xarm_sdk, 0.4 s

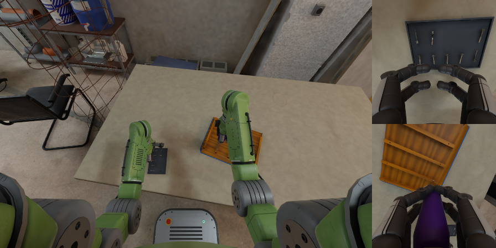R 472 -179 925, -1 -2 -100, -100 1 1, 0, tips 20 -8 144, 18 8 145, -18 12 145, -18 -18 146. L 444 203 783, 0 4 -100, -100 8 0, 12, tips 18 14 130, 18 -14 130, -18 -14 131, -18 14 131. Base. Head 0 56. Camera 105 0 1588, 56 0 -83, 0 -100 0
right.set_servo_cartesian([472.1, -178.7, 924.5, 179.7, -1.2, -90.6])
right.set_gripper_position(0)
right.move_thumb(20.2, -7.9, 143.7)
right.move_index(18.4, 7.6, 144.7)
right.move_middle(-18.4, 12.5, 145.4)
right.move_ring(-18.4, -17.7, 146.1)
left.set_servo_cartesian([444.3, 203.0, 782.5, 180.0, 2.5, -94.7])
left.set_gripper_position(82)
left.move_thumb(18.5, 13.9, 130.4)
left.move_index(18.4, -14.2, 130.3)
left.move_middle(-18.4, -13.9, 130.5)
left.move_ring(-18.4, 13.9, 130.6)
base.move(0.0, 0.0, 0.0)
head.move(0.0, 56.0)

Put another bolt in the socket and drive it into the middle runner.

right.set_servo_cartesian([472.0, -178.7, 925.7, 179.7, -1.2, -90.6])
right.set_gripper_position(2)
right.move_thumb(18.4, 4.1, 137.0)
right.move_index(18.4, -15.2, 131.7)
right.move_middle(-18.4, -12.3, 132.3)
right.move_ring(-18.4, 10.1, 132.9)
left.set_servo_cartesian([445.5, 201.5, 765.6, 179.9, 2.5, -99.2])
left.set_gripper_position(81)
left.move_thumb(18.5, 13.6, 130.6)
left.move_index(18.4, -13.6, 130.3)
left.move_middle(-18.4, -13.3, 130.4)
left.move_ring(-18.4, 13.3, 130.5)
base.move(-0.1, -0.1, 0.0)
